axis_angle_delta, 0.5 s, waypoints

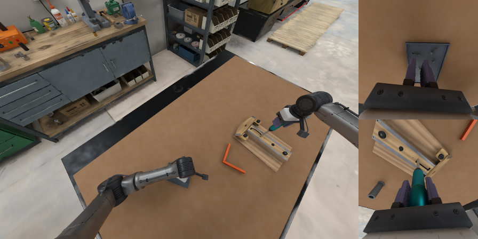R 517 -513 224, 1 -1 -100, 0 100 -1, 34. L 306 -28 42, 0 0 -100, -88 47 0, 14. Base. Head 0 60. Camera 227 0 761, 50 0 -87, 0 -100 0

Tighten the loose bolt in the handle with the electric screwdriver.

right position: 0.0 0.0 -0.5; rotation: 0.31 -0.95 0.07 0.5; gripper: 0.0
left position: 0.0 0.1 0.0
base: 0.0 0.0 0.0
